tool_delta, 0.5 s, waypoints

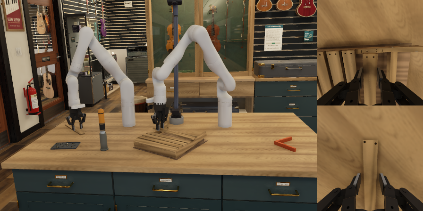R -569 595 1889, 1 100 0, -80 1 -60, 43. L -13 540 1668, -3 100 2, 66 0 75, 31. Camera 633, -1 24 97, 100 4 0

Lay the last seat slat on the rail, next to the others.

R499500510499499500479 L505500513500500500491
